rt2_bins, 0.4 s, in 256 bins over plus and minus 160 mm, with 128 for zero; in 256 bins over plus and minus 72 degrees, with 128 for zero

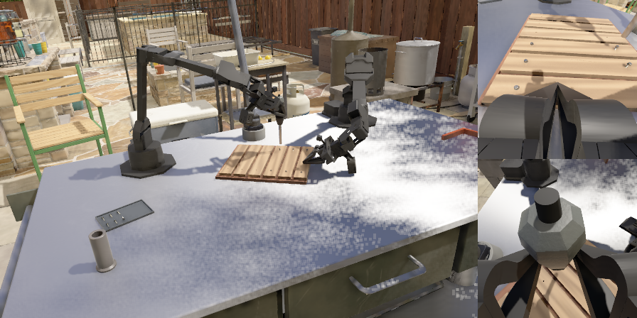R 233 16 165, -14 69 -71, 98 19 0, 31. L 393 31 33, -50 -65 -57, -80 61 1, 0. Camera 1384 -551 574, -86 29 -41, 35 93 -8

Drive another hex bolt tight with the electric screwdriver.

0 124 131 123 128 128 129 152 128 128 128 128 128 128 255
